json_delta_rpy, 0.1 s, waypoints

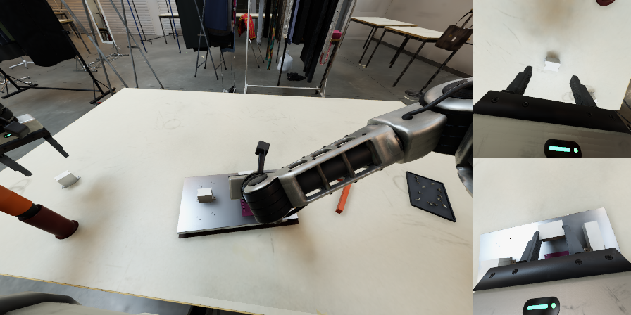R 397 10 59, 69 17 -71, 23 -97 0, 44. L 360 582 102, 0 1 -100, -90 44 1, 75. Base. Head 6 46. Camera 120 9 434, 69 8 -72, 11 -99 0

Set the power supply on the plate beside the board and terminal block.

{"right": {"position": {"x": 0.0, "y": 0.0, "z": -8.0}, "rotation": {"roll": 0.1, "pitch": 0.0, "yaw": 0.1}, "grip": 0.31}, "left": {"position": {"x": -0.3, "y": 0.8, "z": -0.1}}, "base": {"forward": -0.3, "left": 0.0, "turn_left": 0.0}, "head": {"pan": -0.4, "tilt": 0.0}}
